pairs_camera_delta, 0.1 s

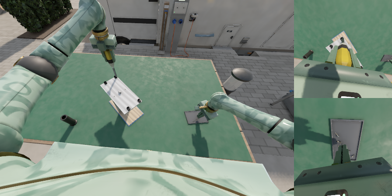R 363 125 678, -5 54 84, -33 -80 50, 2. L -207 -218 552, 0 54 84, 100 7 -4, 33. Base. Head 5 57. Camera 676, 0 -55 -84

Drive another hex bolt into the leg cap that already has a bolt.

R: position x=-52 y=-4 z=+1 rotation rx=+0.0 ry=-1.7 rz=+4.7 grip=-2 | L: position x=+0 y=+1 z=-1 grip=-33 | base forward=+0 left=+0 turn_left=+0.0
